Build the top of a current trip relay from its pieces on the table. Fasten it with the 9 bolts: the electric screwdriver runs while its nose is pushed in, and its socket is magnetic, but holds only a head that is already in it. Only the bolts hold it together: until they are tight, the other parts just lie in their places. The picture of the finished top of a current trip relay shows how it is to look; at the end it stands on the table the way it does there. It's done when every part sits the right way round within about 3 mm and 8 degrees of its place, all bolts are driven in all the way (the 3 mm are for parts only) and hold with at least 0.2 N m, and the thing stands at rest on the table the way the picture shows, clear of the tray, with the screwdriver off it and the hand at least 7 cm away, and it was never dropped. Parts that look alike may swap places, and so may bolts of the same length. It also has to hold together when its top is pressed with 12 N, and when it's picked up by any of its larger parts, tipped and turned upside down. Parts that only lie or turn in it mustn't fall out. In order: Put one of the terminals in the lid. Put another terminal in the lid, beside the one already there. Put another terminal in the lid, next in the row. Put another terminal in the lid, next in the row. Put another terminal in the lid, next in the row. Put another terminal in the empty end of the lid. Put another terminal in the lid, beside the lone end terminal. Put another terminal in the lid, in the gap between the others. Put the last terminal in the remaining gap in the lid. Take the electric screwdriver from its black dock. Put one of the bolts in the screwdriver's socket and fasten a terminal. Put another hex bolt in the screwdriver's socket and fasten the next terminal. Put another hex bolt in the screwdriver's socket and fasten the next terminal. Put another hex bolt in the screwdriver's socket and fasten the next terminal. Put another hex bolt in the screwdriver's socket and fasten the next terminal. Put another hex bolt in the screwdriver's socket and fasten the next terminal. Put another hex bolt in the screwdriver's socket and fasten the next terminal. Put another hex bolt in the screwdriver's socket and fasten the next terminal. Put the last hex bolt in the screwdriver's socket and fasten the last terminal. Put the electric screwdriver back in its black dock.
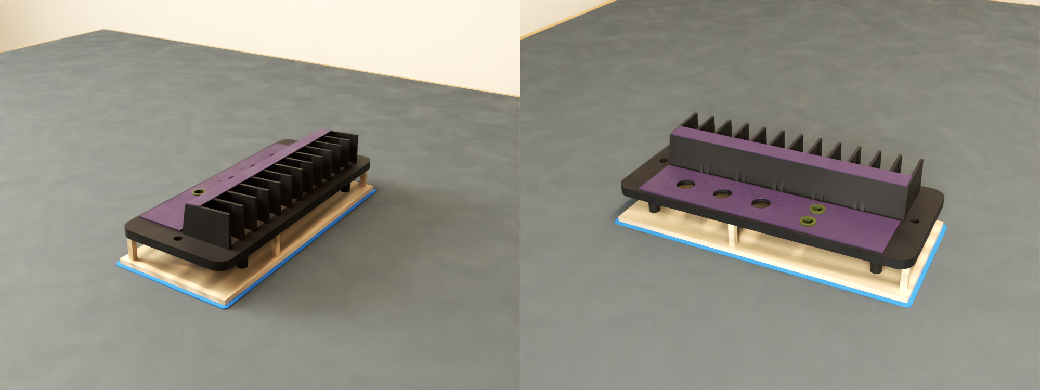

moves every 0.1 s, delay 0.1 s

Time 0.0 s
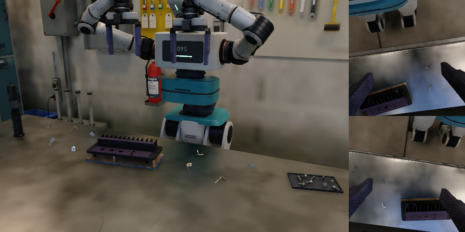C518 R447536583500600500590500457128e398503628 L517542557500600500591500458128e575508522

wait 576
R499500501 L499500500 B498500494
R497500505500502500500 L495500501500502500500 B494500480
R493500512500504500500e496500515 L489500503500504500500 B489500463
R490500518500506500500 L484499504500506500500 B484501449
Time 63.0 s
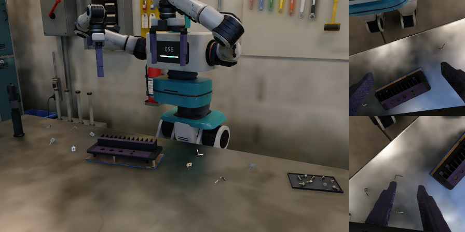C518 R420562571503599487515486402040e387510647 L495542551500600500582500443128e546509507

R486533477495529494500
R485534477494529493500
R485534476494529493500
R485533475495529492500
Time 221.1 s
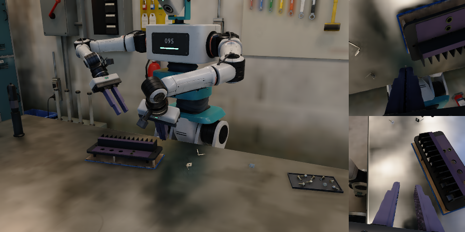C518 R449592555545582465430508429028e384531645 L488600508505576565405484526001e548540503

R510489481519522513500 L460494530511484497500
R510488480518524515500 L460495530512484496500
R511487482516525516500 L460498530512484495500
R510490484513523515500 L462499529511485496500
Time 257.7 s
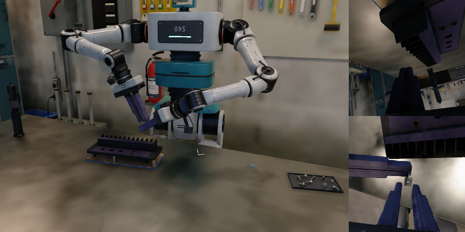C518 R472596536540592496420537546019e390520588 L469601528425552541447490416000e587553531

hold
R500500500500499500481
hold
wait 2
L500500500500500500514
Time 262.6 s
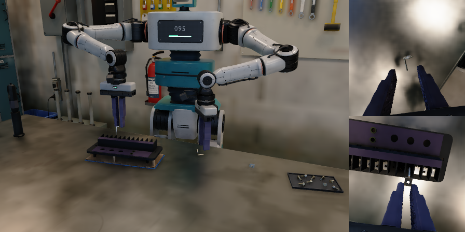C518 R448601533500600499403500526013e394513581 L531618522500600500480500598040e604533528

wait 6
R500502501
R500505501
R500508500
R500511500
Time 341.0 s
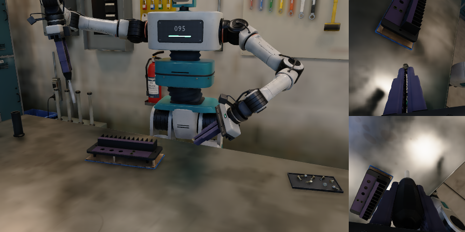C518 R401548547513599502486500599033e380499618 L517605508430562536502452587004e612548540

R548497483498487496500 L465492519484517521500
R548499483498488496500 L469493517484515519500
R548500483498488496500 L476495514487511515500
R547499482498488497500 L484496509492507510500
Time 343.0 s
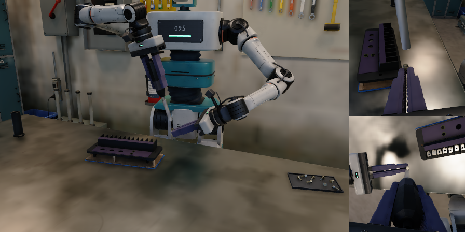C518 R489558517530595504424522561033e413496565 L501602517422547540537483591004e606556542

R500500500
hold
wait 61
R499499500
R499502499500500499500
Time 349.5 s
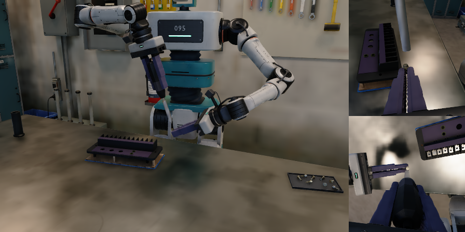C518 R489559517530595504424522561033e413496565 L501602517422547540537483591004e605556542

R498506498500500498500
R496509498500500497500
R496510498
R499510499500501499500
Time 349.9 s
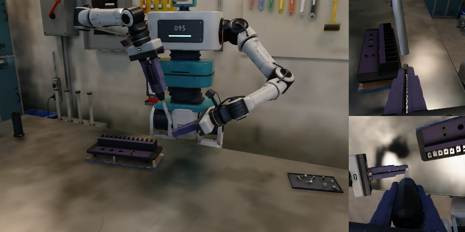C518 R488562516533594504424524561033e411500565 L501602517422547540537483591004e606556542

R502508500
R502505501499500499500
R502502501 L501499500
R501501501500500500500
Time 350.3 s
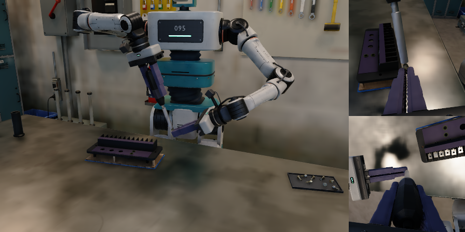C518 R489566516534594503425525561033e411501565 L501602517422547540537483591004e606556542

R501501500
hold
hold
R501499500
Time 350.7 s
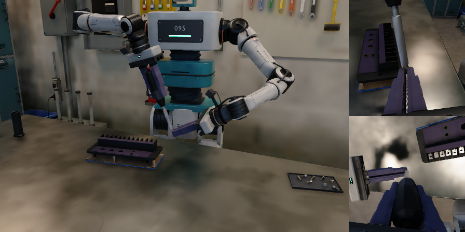C518 R489566516534594503425525561033e411501565 L501602517422547540537483591004e606556542

hold
R501500501
R500500502
R498500502 L499499500
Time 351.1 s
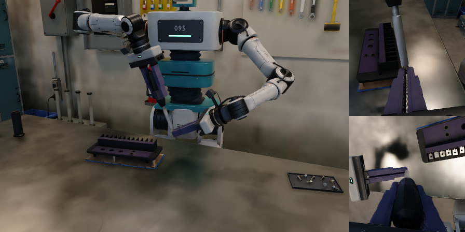C518 R489567516534594503425525561033e411501565 L501602517422547541537483591004e606556542

R498501500
R500501499
R501501498
R502500498
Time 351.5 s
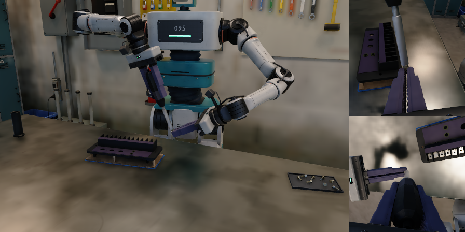C518 R489567516534594504425525561033e411502565 L501602517422548540537483591004e606556542

R503500500
hold
R501501502
hold
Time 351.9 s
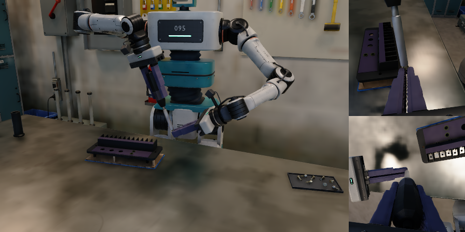C518 R489567516534594503425525561033e412501565 L501602517422548541537483591004e606556542

R500501501498494499500
R501501501494481499500
R500502501490470499500
R500502501488466499500
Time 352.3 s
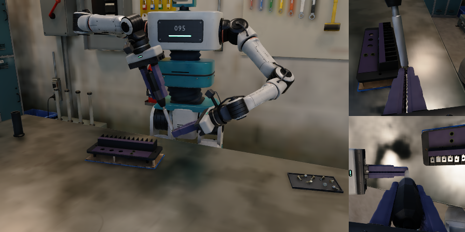C518 R489567516534594504412530537033e411503565 L501601517422547540537483591004e606556542

R499501500488466498500
R499500500488466499500
R499500500488466499500
R499500500488466499500e499503500
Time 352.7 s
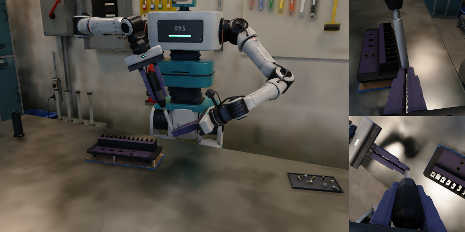C518 R489567516534594504408534482033e411506565 L501601517422547540537483591004e606556542

R500500500490472499500 Le501498499
R500500500494485499500e500501500
hold
R500498500500500500500
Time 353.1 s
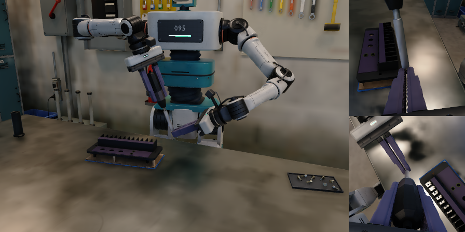C518 R489568516534594504416532455033e411507565 L501601516422547540537483591004e606555542

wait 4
L500500500500500500515
L500500500500500500506
hold
hold
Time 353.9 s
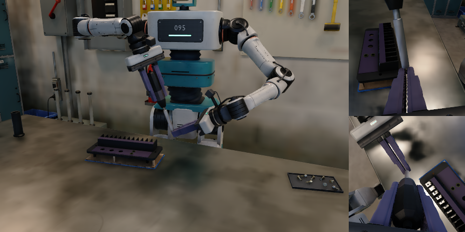C518 R489568516534594504416532456033e411507565 L501602517422547541537483591008e606555542

hold
hold
R500498500 L501500500
R499496500 L504498498
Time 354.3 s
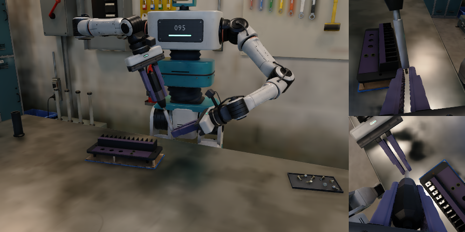C518 R489568516534594504416532456033e411507565 L501602516422547541537483591009e606555542

R497493499500502501500 L509496496499500500500
R495491499501506503500 L518496492495500499500
R494491501502510505500 L528497487491501497500
R494494502504516508500 L536500482486503494500
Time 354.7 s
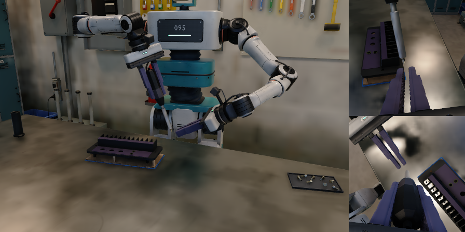C518 R487565516530595503411529464033e411504565 L509600513423552537537489592009e611552543

R493497501505522511500 L541504479481504492500
R493499502504525513500 L544507478479505491500
R494500502503526513500 L547508478478506490500
R494502502502524512500 L548508478478507489500
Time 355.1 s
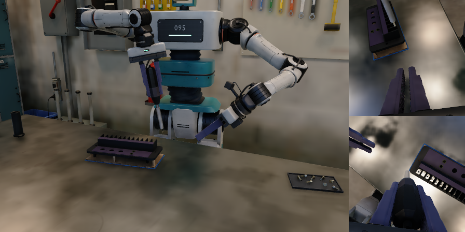C518 R484565517512599501401512501033e416497562 L528603503434571523544512589009e621544545

R494504501501521510500 L549508477479508488500
R496506502500515507500 L548507477480508487500
R498507501499509504500 L546507477481508487500
R499506501500504502500 L545506477481509486500
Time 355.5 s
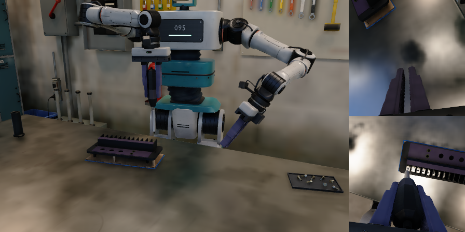C518 R482568517501600500403501525033e420495561 L550606493451587505558529576009e628537549

R500504501 L545506476482510485500
L546506477483510484500
L547506477484510483500
R500499500 L547504477485511482500
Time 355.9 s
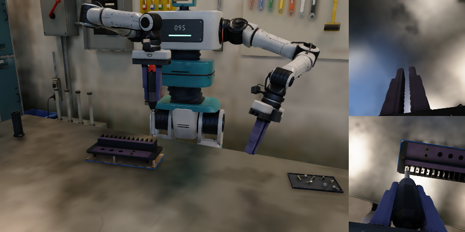C518 R482569517500600500403500526033e421495560 L571609482472595487576530557009e632532552

L547502477486511482500
L547503476486510481500
L546505476487510481500
L545506477489510481500
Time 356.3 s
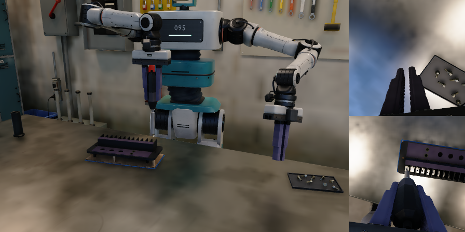C518 R482569517500600500403500526033e421495560 L591610472496595469591516537009e635530554

L541508481491508483500
L529510486494505488500
L518510492496503492500
L507509497498502496500
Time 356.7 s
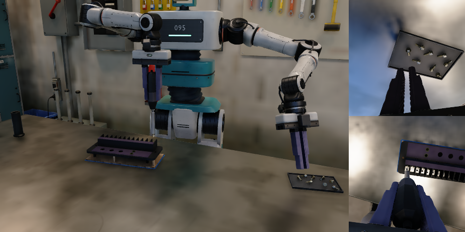C518 R482569517500600500403500526033e421495560 L605614465511591460596501527009e635531554

L502507500
hold
hold
hold
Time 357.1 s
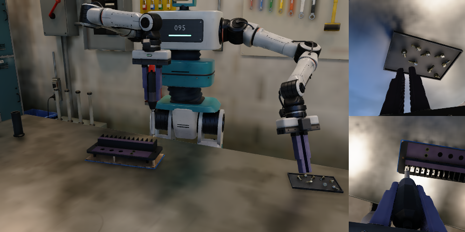C518 R482569517500600500403500526033e421495560 L606616465511591459596500527009e634532554

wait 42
R500500500 L500501500
R501503500 L500503502
R501507500 L499506504
R500510500 L499509505500499500500
R499512501 L499511505
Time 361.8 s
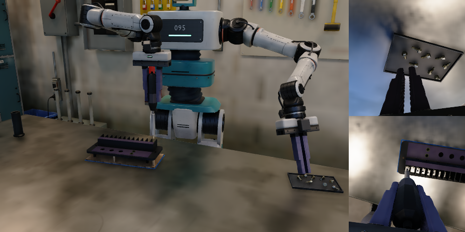C518 R482572517500600500403500526033e421497560 L605618466512591459596500527009e634532554

R500513501 L500512503
R500511501499500500500 L501511501
R500508501 L500508500
R500505501e501499500 L500505500
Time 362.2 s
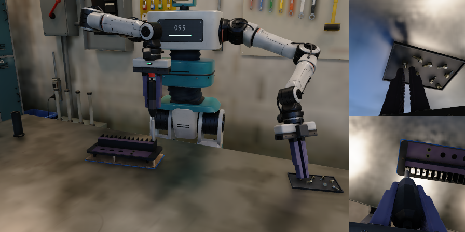C518 R482578518500600500403500526033e420500560 L605623467512591460596500528009e633534554

R501503500 L500503501
R501501500
R500501501 L500500500
L500500500500500500491
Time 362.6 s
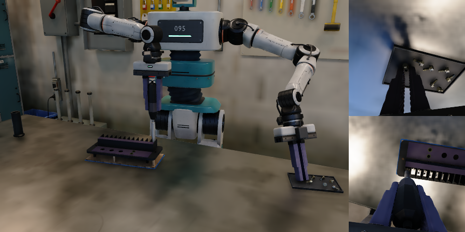C518 R482579518500600500403500525033e421499560 L605624467512591459596500528009e633535554

hold
R499499499
hold
R501499499
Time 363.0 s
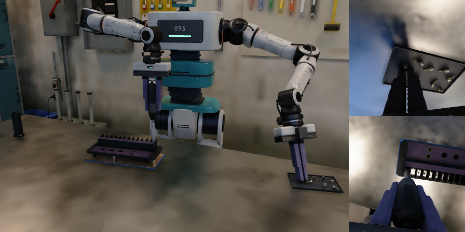C518 R482580518500600500403500526033e420500560 L605624467512591460596500528004e633535554

R503499499
R503499501
R502500503
R500500503
